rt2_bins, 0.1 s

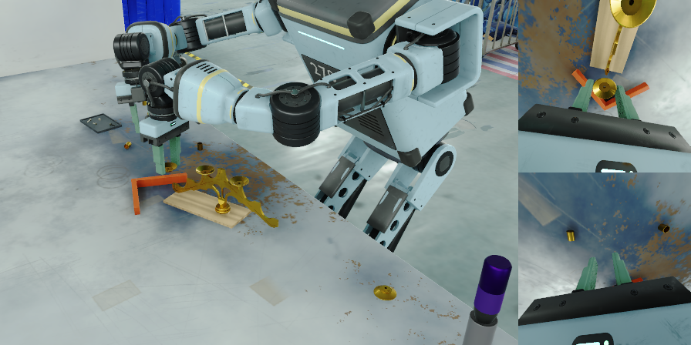R 514 -281 834, 0 18 -98, -90 42 8, 28. L 555 -52 839, 0 -1 -100, 91 41 0, 40. Base. Camera 1000 1012 1442, -48 -73 -48, -84 54 1

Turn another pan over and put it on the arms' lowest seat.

0 132 117 123 118 129 114 190 128 128 128 128 128 128 175 128 128 128
